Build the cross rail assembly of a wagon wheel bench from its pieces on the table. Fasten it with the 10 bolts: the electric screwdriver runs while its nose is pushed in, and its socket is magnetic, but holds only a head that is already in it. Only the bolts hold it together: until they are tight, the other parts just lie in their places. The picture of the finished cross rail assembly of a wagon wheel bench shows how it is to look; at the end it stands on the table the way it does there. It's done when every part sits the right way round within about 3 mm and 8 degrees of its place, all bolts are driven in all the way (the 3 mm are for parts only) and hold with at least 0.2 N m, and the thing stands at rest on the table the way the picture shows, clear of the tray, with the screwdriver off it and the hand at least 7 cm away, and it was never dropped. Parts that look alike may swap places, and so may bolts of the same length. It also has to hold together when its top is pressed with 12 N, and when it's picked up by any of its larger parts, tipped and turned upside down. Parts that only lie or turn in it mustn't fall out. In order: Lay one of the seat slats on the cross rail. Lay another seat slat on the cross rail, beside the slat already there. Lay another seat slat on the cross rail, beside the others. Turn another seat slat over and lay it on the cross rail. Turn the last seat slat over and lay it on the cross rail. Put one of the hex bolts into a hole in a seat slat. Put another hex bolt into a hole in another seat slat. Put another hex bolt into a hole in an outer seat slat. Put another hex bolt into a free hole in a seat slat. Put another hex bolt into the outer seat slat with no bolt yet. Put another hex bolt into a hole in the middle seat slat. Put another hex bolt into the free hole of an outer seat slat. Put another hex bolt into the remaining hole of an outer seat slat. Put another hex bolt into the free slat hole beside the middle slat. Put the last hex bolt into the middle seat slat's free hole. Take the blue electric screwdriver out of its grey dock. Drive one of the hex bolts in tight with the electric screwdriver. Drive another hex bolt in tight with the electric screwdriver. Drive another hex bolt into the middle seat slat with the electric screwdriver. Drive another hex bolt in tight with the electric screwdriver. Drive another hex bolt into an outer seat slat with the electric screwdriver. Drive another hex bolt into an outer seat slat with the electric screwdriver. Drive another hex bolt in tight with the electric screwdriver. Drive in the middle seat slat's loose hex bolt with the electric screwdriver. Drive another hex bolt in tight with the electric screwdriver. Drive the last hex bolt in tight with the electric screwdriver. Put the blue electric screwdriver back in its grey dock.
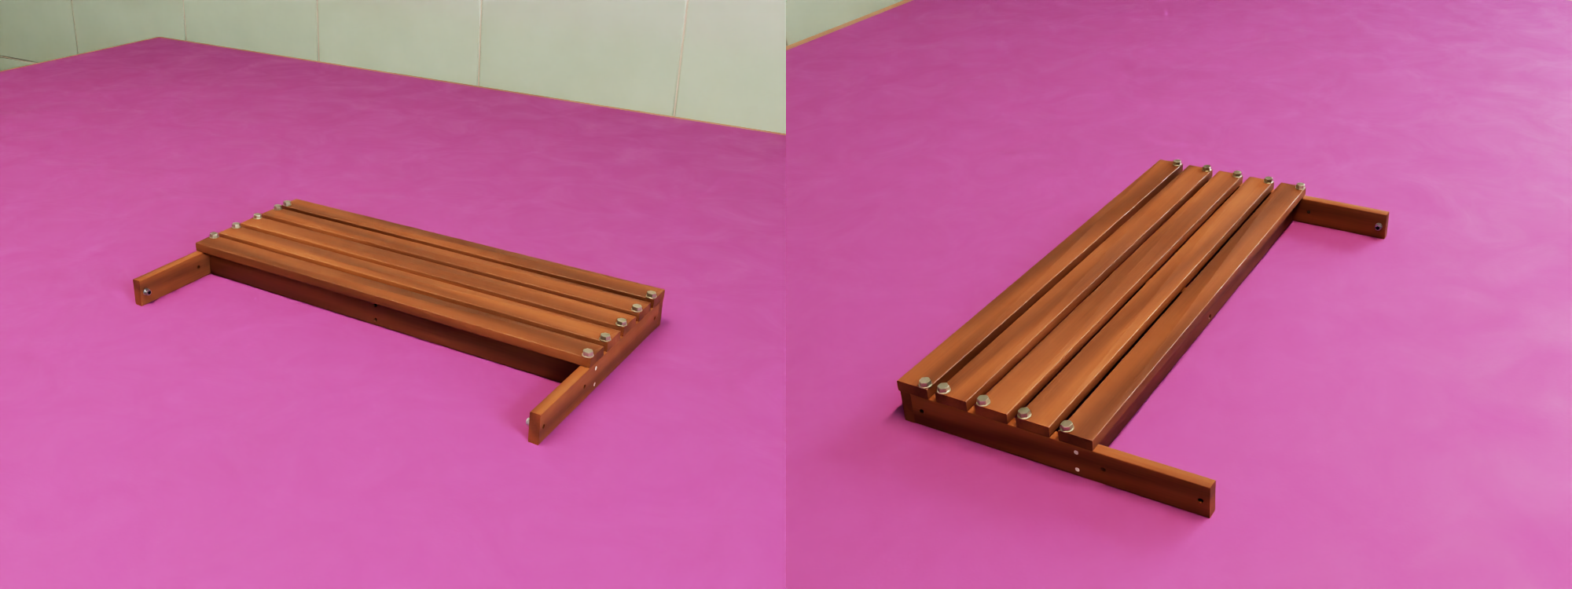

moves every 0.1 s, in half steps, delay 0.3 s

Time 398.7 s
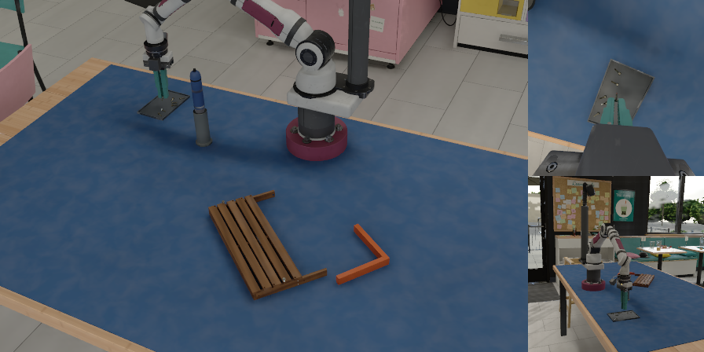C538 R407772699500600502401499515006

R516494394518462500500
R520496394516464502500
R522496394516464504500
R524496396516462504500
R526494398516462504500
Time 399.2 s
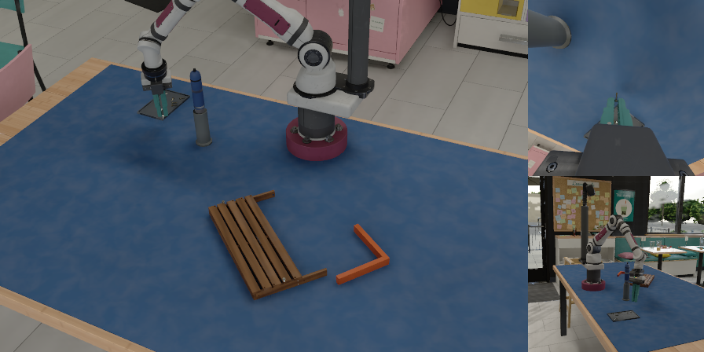C538 R412770671496598519402500481006

R528494398516462506500
R532496400516462508500
R536496400516462510500
R540496400514464510500
R542496400512464510500
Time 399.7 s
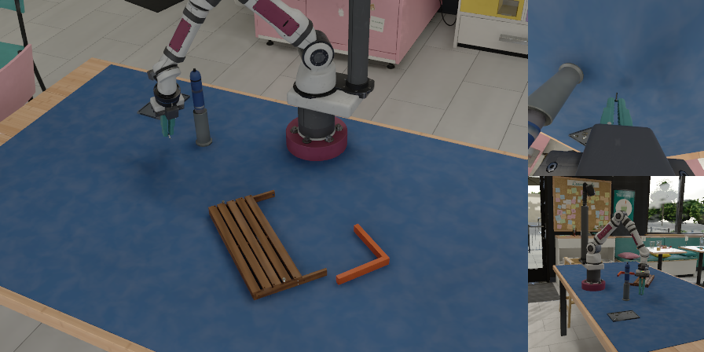C538 R419768644481593532415500448006

R544496400512462512500
R546498400512462514500
R548498402510464514500
R548498402508464514500
R548498402508462514500
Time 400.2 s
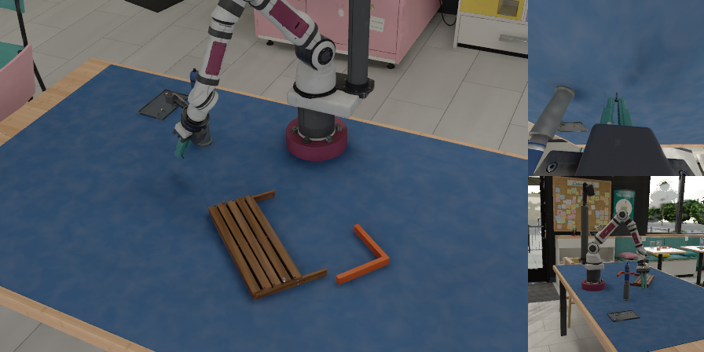C538 R431767618458585534437500422006

R552498402508462516500
R554496402506462518500
R554496402504464518500
R554498402504462518500
R556498400502462518500
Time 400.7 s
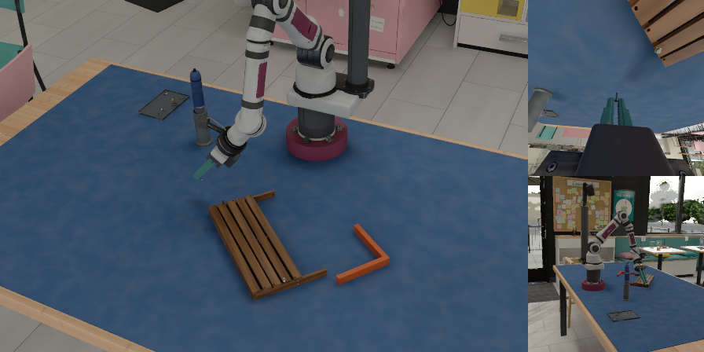C538 R445766593436574522467500406006

R558498400500462518500
R560496400500462518500
R562496400498462518500
R564498398496462520500
R564498400496460520500
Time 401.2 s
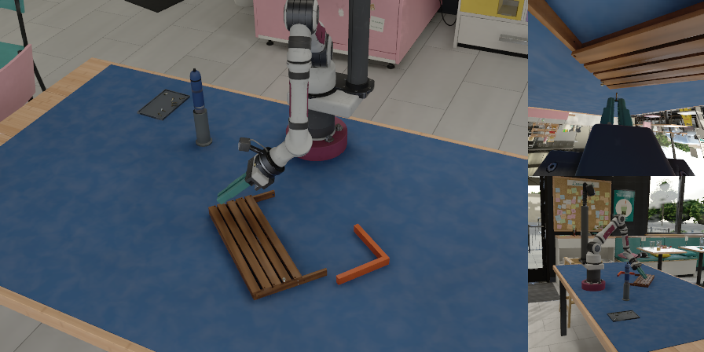C538 R460765567421561500500500400006

R566498400494460520500
R566498402492460518500
R570498404490460518500
R570498404490460518500
R570498404488460518500
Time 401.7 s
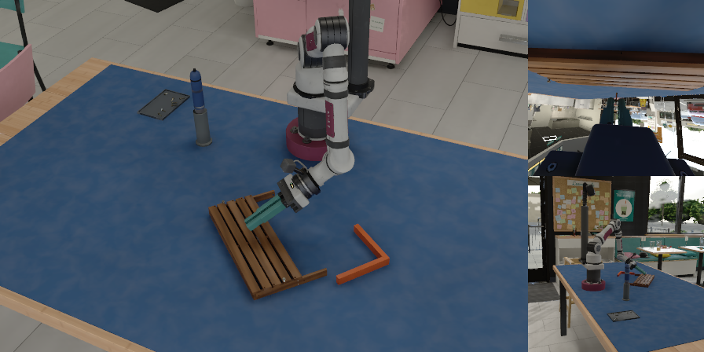C538 R478764541417546469535500406006

R568498406488460516500
R560506422488464514500
R546516442490472510500
R528520464494482506500
R512518482496492502500
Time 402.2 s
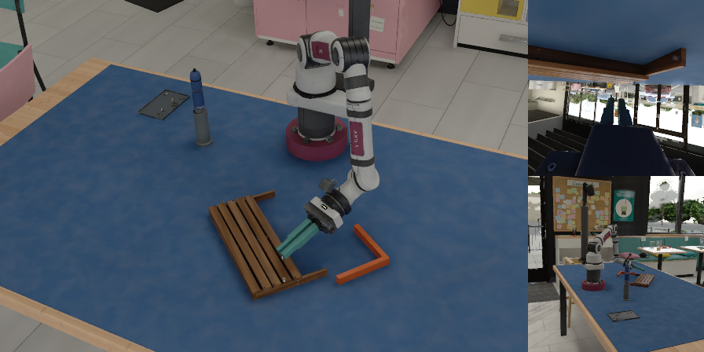C538 R496764518427530439564499423006

R502514494
hold
hold
hold
hold
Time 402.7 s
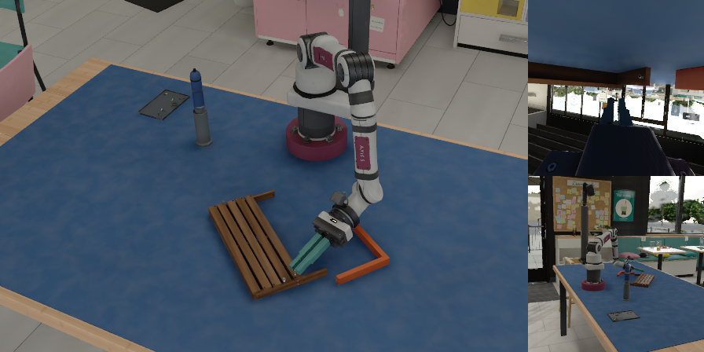C538 R500768513431526432570499428006

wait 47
R500504500502498500500
R500506500502496500500
R500510502
R500512502
R500510500
R500508500502500500500
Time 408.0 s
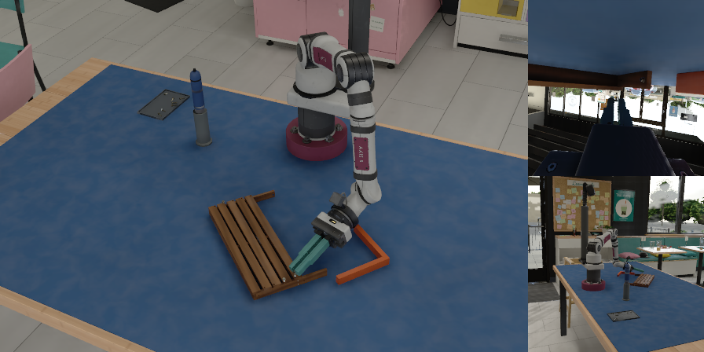C538 R500770513432526431571499429006

R498508500
hold
R500502500
hold
hold
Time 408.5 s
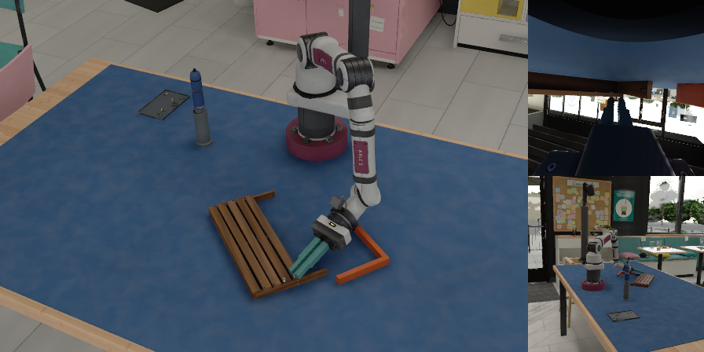C538 R500772513432527432571500429006

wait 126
R500500500500500500514
R500500500500500500506
R500498500
R500488500
R500476500
R496470504498504498500
R490468510494510496500
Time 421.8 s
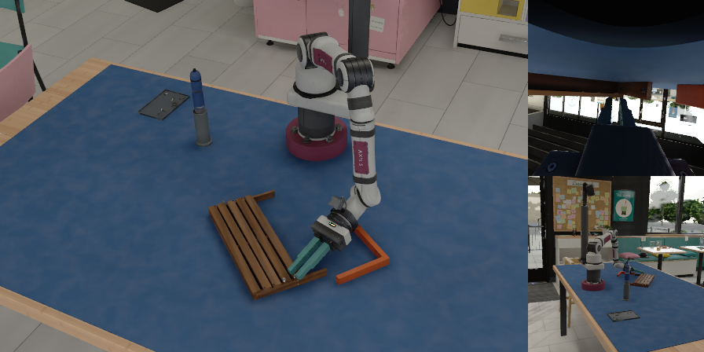C538 R500771513432527432571500429012

R480474524488520490500
R470484536482530482500
R460488550474542478500
R454492560468550476500
R452494566464554476500
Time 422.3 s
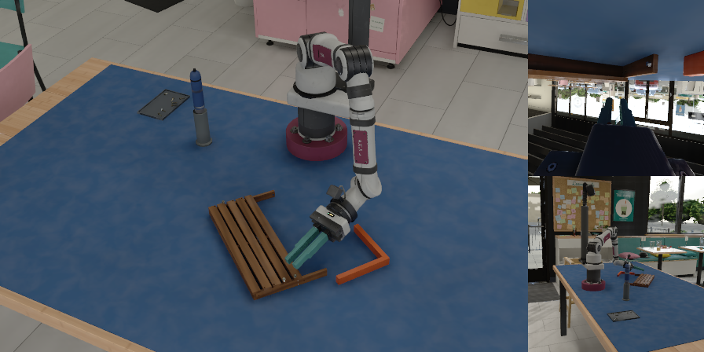C538 R496764518426527439561489421012

R450494568462556478500
R452494568460556480500
R454496570460556482500
R454498570460556486500
R456498570458556488500
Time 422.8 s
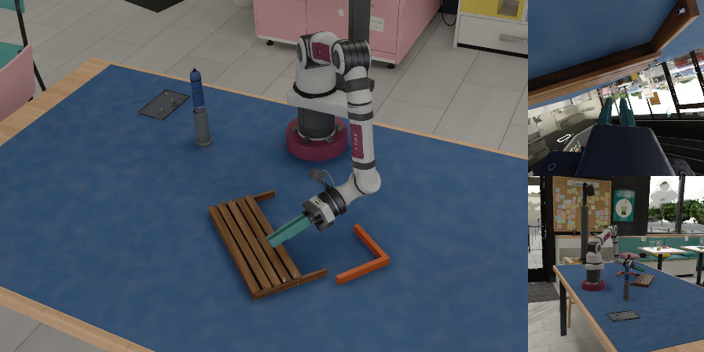C538 R483762535410530469514452413012

R456498570456556490500
R458500570458556492500
R460500570458558496500
R462498570456558498500
R462498570456556500500
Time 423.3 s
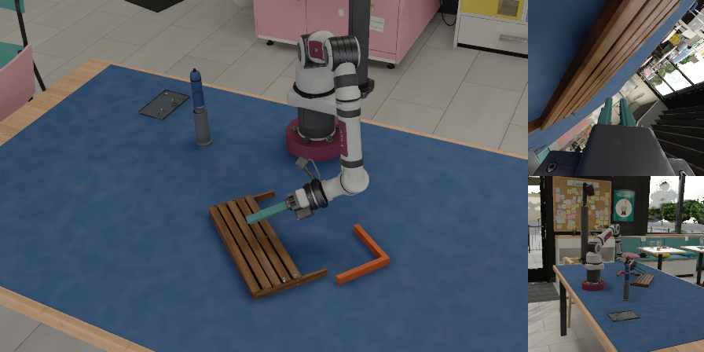C538 R472762553406535502470424442012

R462500572458556502500
R464500572460558504500
R464500572460558506500
R464502570460558508500
R466502570462556512500
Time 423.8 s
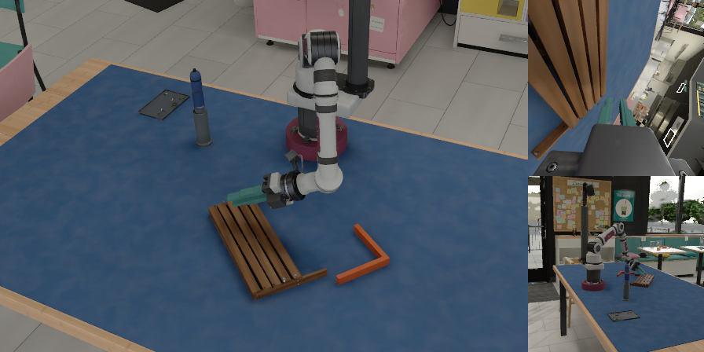C538 R463762570414541530454412490012

R466502568462556514500
R468502568464558514500
R470502568464558516500
R470502568466558518500
R472502568468558518500
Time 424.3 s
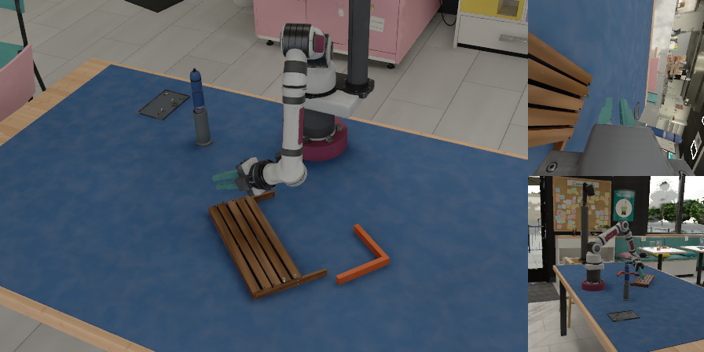C538 R453762590435551556475416548012

R472502568470558520500
R472504568472558522500
R472504566472558522500
R474504564474560522500
R474504562476560524500
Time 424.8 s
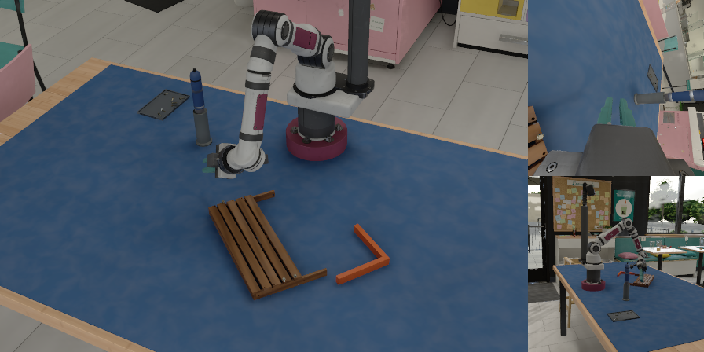C538 R445763606457560567517432571012

R474504562478560524500
R474504562478560524500
R474504562480560526500
R472504562482560526500
R474504562484560524500
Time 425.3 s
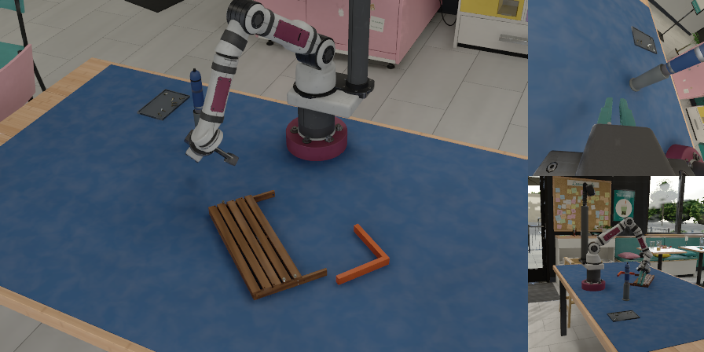C538 R437764624485571569571460558012

R474504562484562524500
R474504560486562526500
R476506560488562526500
R476506560490562524500
R474504560490562524500
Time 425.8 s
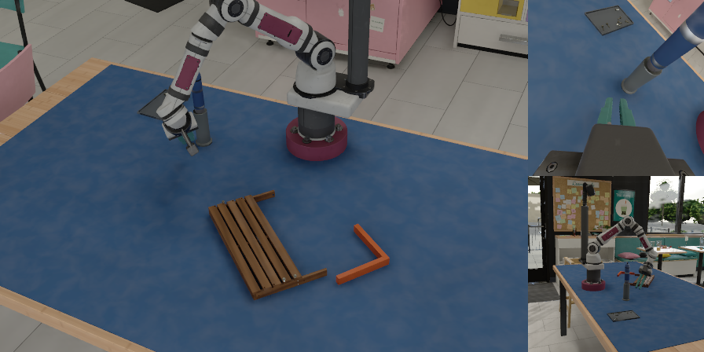C538 R430766641505581559598485511012

R474506558490562524500
R474506560490562522500
R474506560492564522500
R474506558494564522500
R474508558494564520500
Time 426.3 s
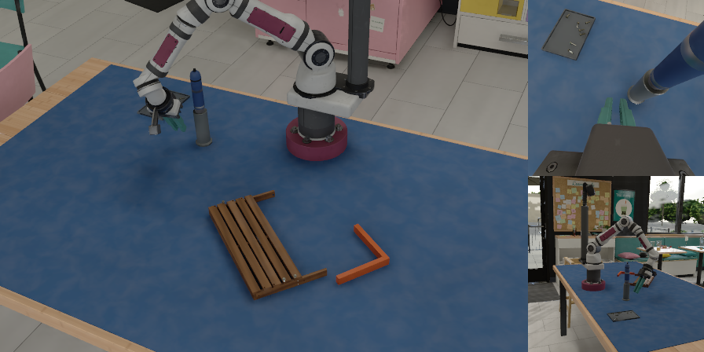C538 R424767655517588545592503460012

R474508558494564520500
R474508558494564520500
R474508558494564518500
R474506560494566518500
R474506560494566518500
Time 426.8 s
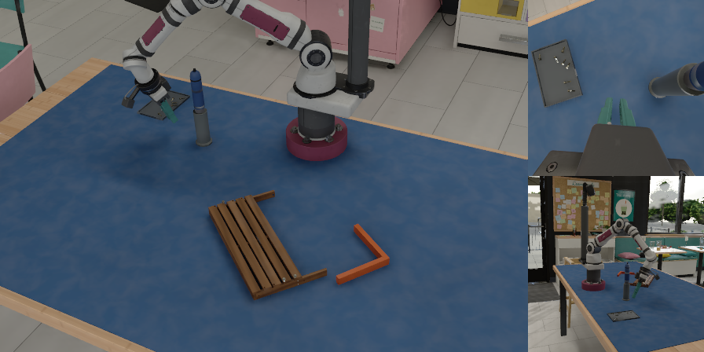C538 R417769671522594526551511415012

R474508560494564518500
R474510558494564516500
R474512556494564514500
R476514552494560514500
R480518542496548512500
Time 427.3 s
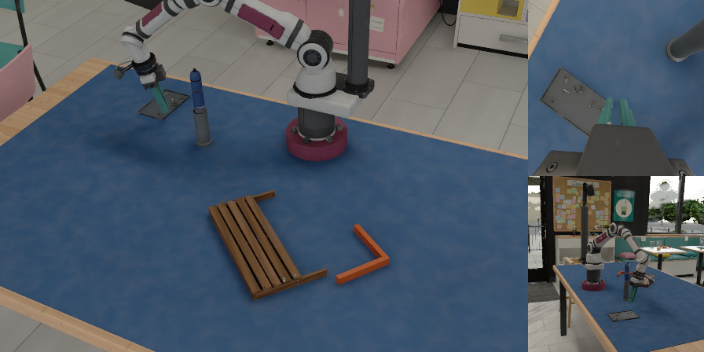C538 R409771689517598505484507402012

R484524532496536508500
R490524518498520504500
R496518508500508502500
R498510502
hold
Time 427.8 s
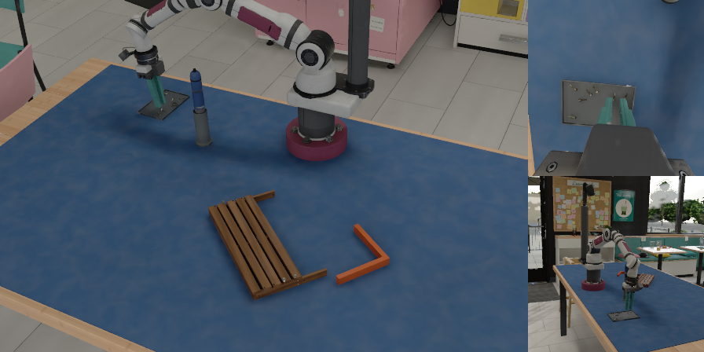C538 R405776699509599495447500415012

hold
hold
hold
hold
hold
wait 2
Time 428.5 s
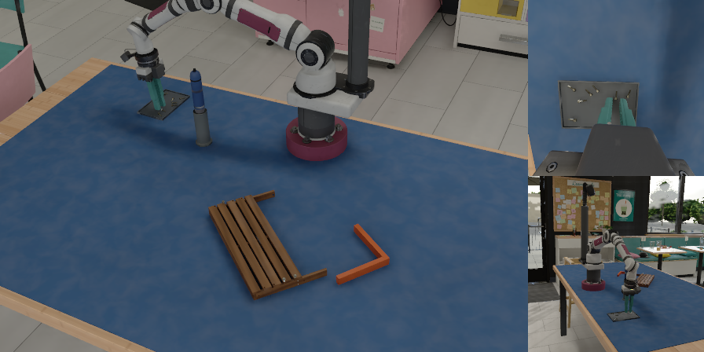C538 R404777699508600495446500416012

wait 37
R500502500
R500504500
R500506500
R500508500
R500510500
R500508500
R500506500500500500488
hold
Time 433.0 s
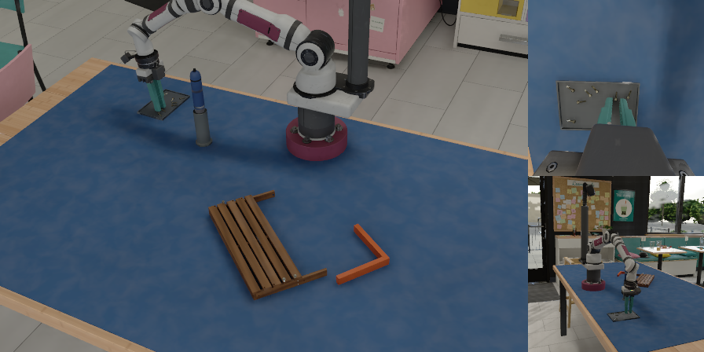C538 R404779699509600495446500416012

hold
hold
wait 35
R500496500
R500486500
R500474498
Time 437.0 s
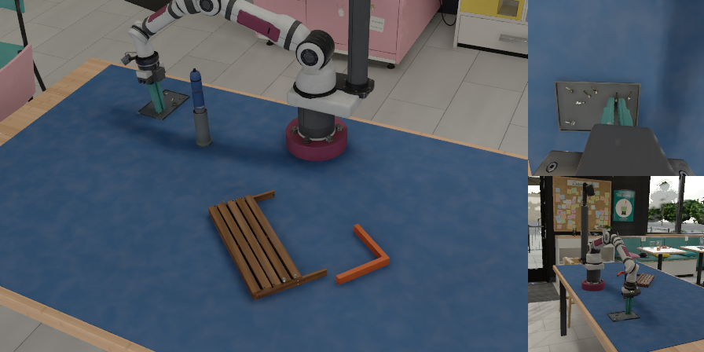C538 R404780699509600495446500416006

R500466492500494498500
R502466482500486496500
R506478466502474494500
R510490450502460490500
R516498434502444484500
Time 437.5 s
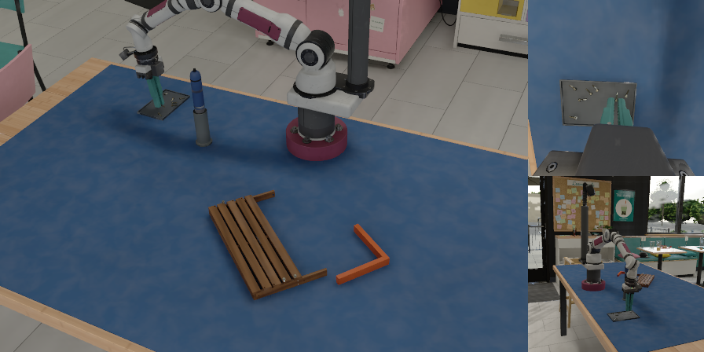C538 R404773697510599496450501413006

R520500426500436480500
R524502426500434480500
R526502430500434480500
R528502432498434480500
R528500436498436478500
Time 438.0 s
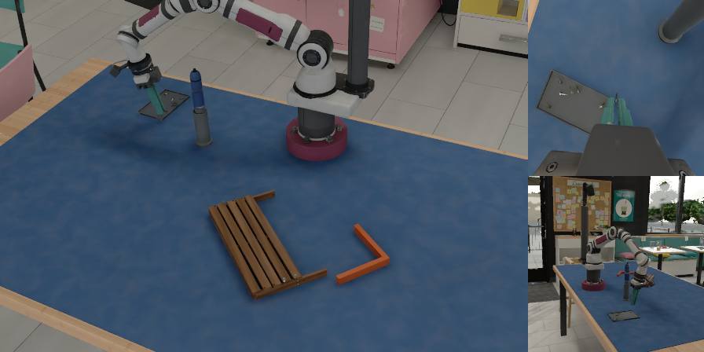C538 R410772678523597508505507400006

R528500440500436478500
R530500444500434476500
R530500448500434476500
R528498450498436474500
R528496452500438474500
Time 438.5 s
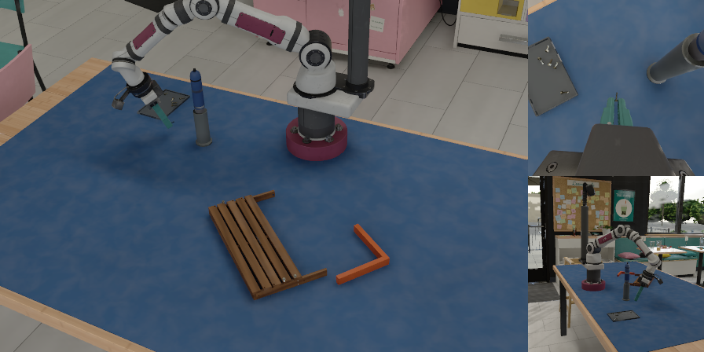C538 R417772662532591526563500422006

R530496454500438474500
R528496458500436474500
R526494460502436472500
R526494462504438470500
R526494464504440470500
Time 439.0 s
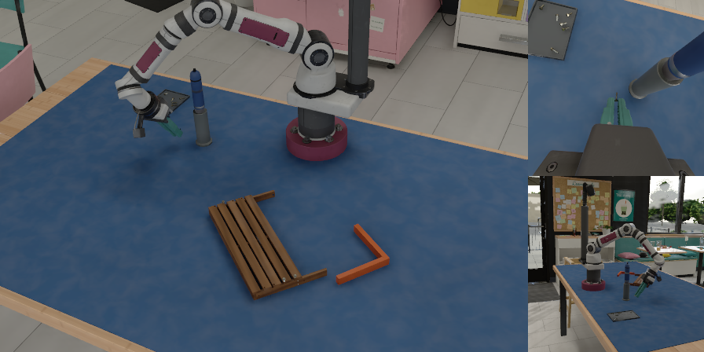C538 R425772650531583546594482471006

R526492466504440468500
R526490466504440468500
R524490468506440468500
R522490468508440468500
R520490470510440466500
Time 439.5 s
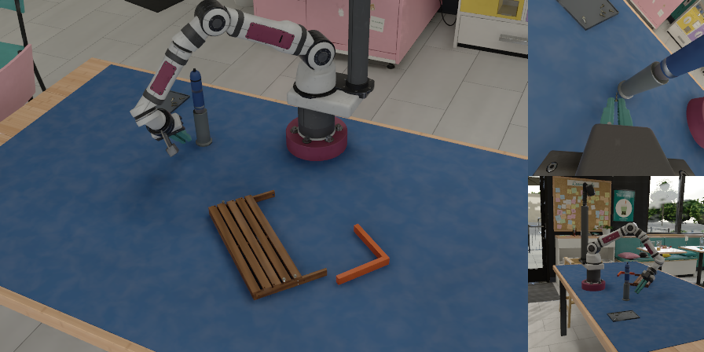C538 R432770640520573565586456523006

R518490470512442466500
R518492470512442466500
R518492468514442466500
R518490468516442466500
R518490468518444466500
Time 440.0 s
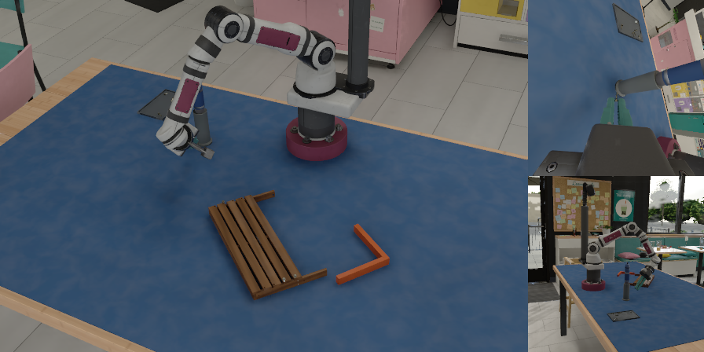C538 R437767633502563578550432554006

R516490468520446466500
R516490466522444466500
R514490466522444468500
R514490464524444468500
R514492464528446468500
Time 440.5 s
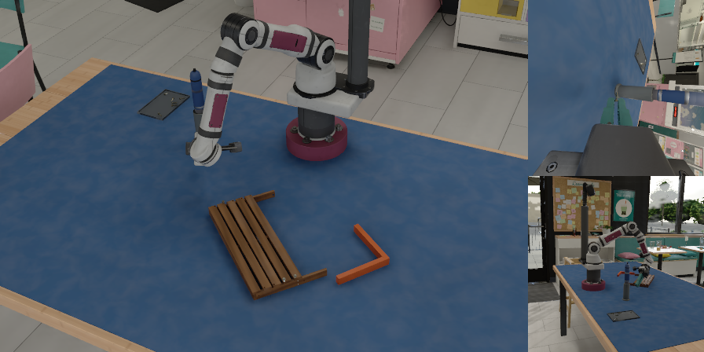C538 R442764625477552582496415552006

R516492464530446470500
R516492462530448470500
R518494460532448470500
R518494460534448474500
R518494458536446476500
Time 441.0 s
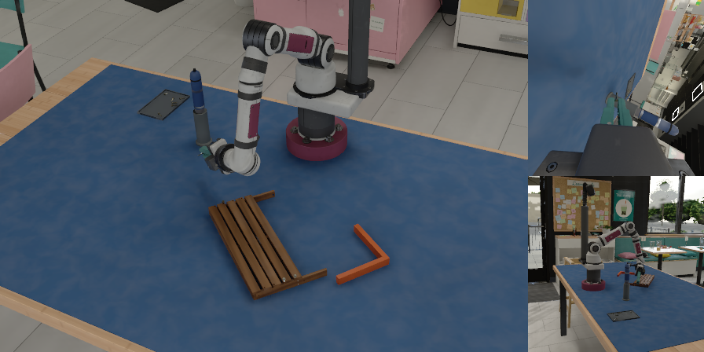C538 R446762615449542575452413516006

R520496456538446476500
R524498456540448476500
R526498456540450480500
R528498456540448482500
R530500456542448484500
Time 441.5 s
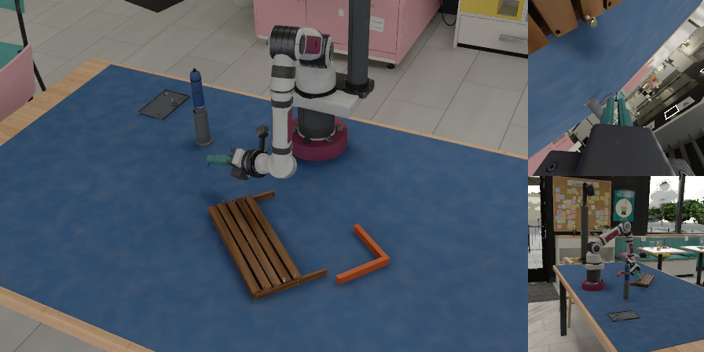C538 R452761604424533556440431460006

R532502456544450486500
R534504456546450488500
R536508458546450490500
R536512460544452494500
R534516464540456496500
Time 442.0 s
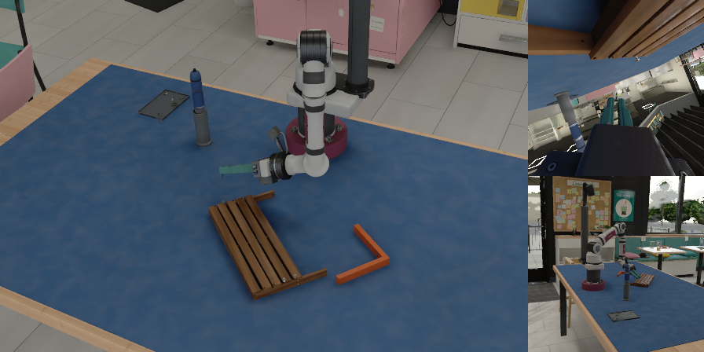C538 R460761592408527528463464414006

R530524472532466496500
R522530480522476498500
R510528490510488498500
R504520498504496498500
hold
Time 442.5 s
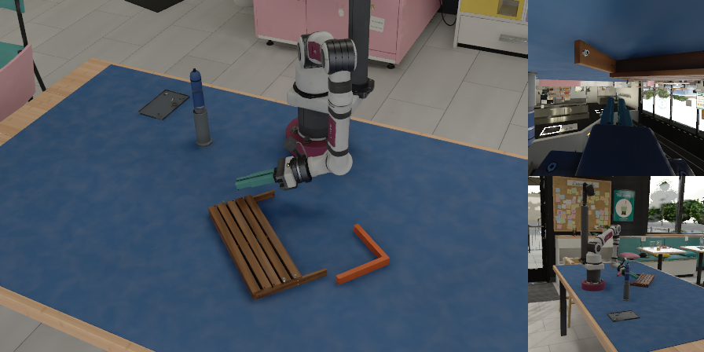C538 R469766584403525502497498400006

R500502500
hold
hold
hold
hold
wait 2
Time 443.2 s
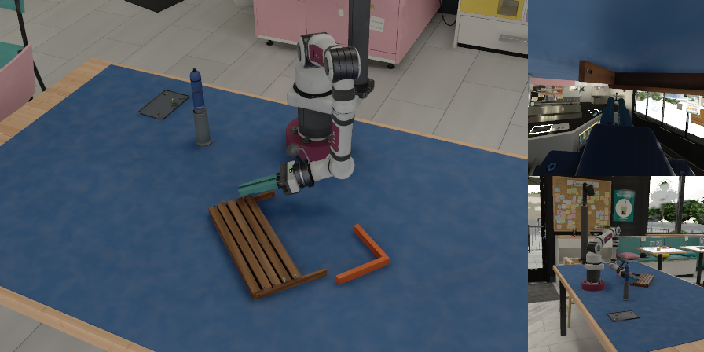C538 R469768584403526502498498400006

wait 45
R500502500
R500506500502498498500
R500510500
R500512500500500498500
R500510500
R500508500500500502500
R500508500
R500506498500500502500
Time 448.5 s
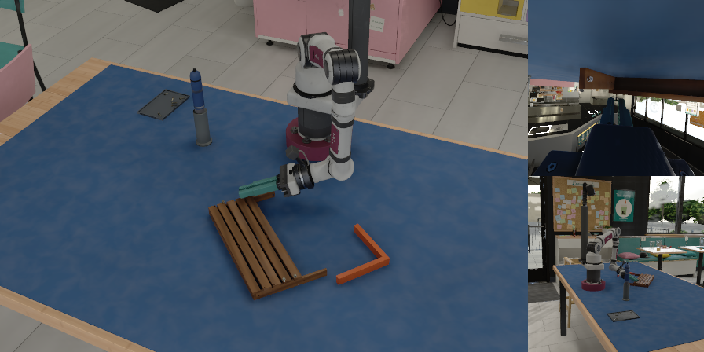C538 R469770584404527502498499400006

R500504500
R500502500
hold
hold
hold
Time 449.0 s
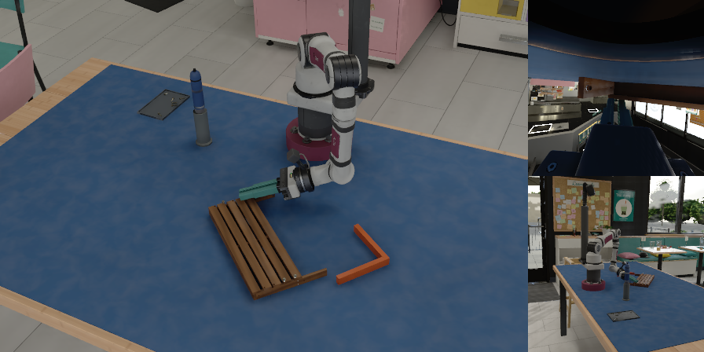C538 R469772584403525502498499400006

hold
hold
hold
hold
hold
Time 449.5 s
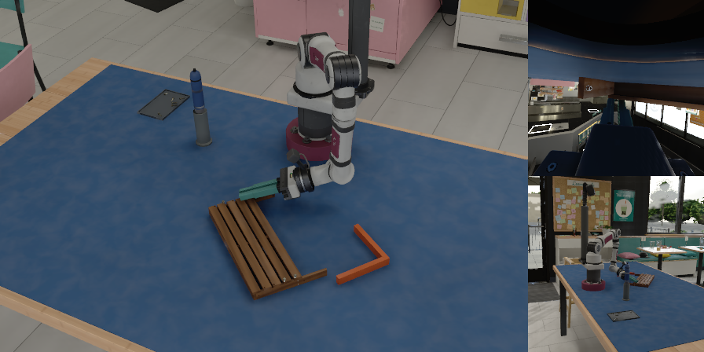C538 R469772584403525502498499400006

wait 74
R500500500500500500514
R500500500500500500506
hold
hold
hold
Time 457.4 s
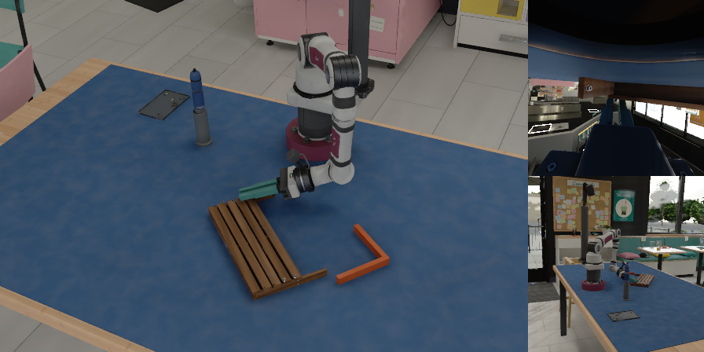C538 R469772583403525502498499400020

hold
R500498498
R500488498
R498478502
R494472506502504500500
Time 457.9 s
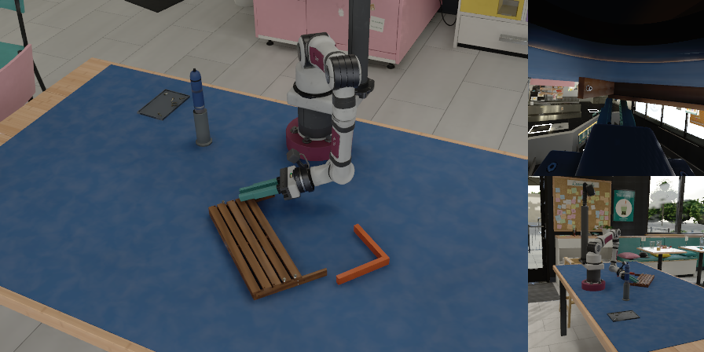C538 R469772583403525502498499400012

R488470510506510498500
R470476522512520496500
R452488538518532492500
R436494554524544486500
R428496566528552480500
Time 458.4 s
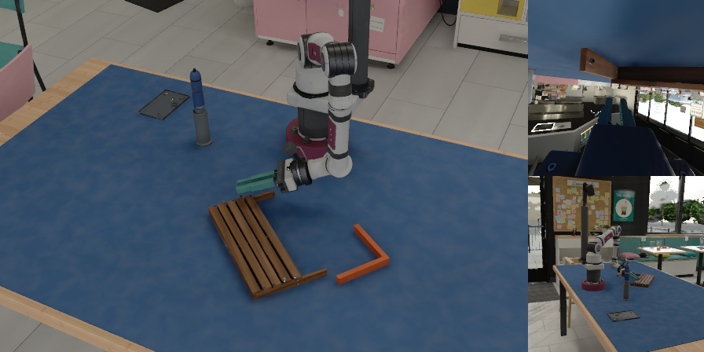C538 R464765587405528514487506401012

R428498574526554474500
R434500578522554468500
R440502582516554462500
R446504588510552458500
R452506592502548456500
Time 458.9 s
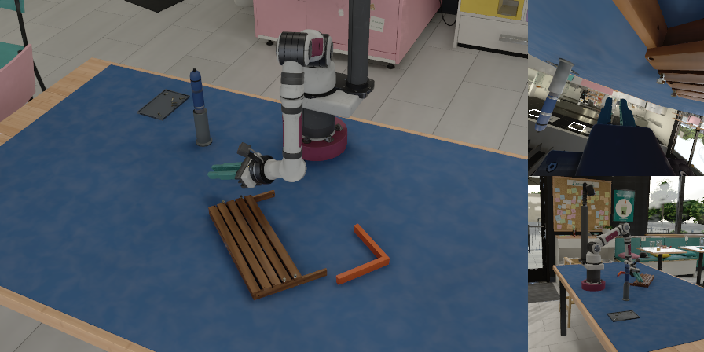C538 R446764605431540561449534421012

R458506592496546456500
R462504594488542458500
R464506594482538460500
R466508594474534462500
R466508592470532466500
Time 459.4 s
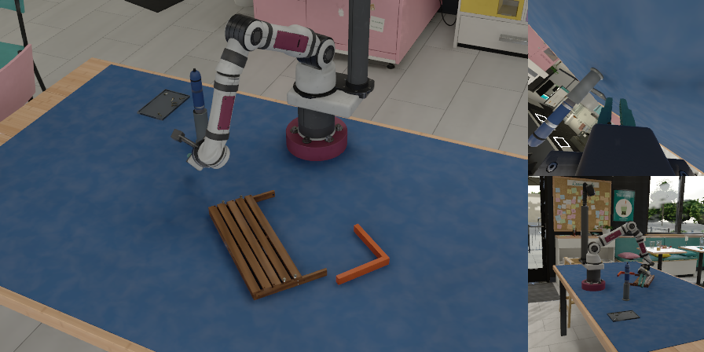C538 R435766627478558579439555442012

R466508590466528474500
R466508590462526480500
R464508588458522486500
R462510588458518494500
R460512588458516502500
